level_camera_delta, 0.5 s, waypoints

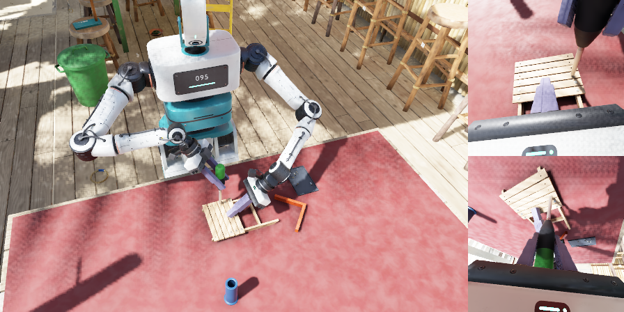R -25 1021 851, 61 77 -19, 29 1 96, 35. L 4 1147 797, -68 69 -24, -32 1 95, 0. Base. Camera 1186, 1 72 69, 100 -1 0

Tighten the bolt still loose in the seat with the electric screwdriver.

R500506500501500500465 L501511503502500498501 B500500500
